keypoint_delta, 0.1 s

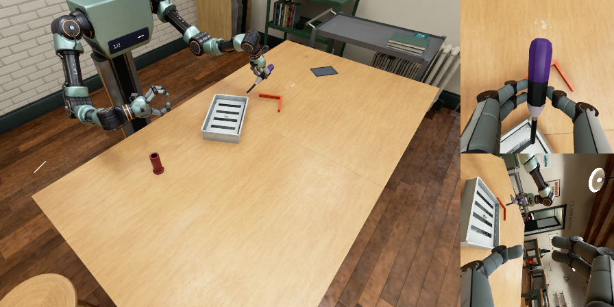R -245 602 880, 87 -4 49, 3 -99 -13, 40, tips 0 -29 129, 12 28 131, -12 28 131. L 161 706 1235, 32 89 33, 68 3 -74, 24, tips 0 21 146, 12 -20 146, -12 -21 146. Base. Camera 877, -1 72 69, 100 1 0

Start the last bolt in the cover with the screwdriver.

R499500500501504500501496499t500500500i500500500m500500500 L500499500489499510509500488t500478491i500520492m500517494 B490453500
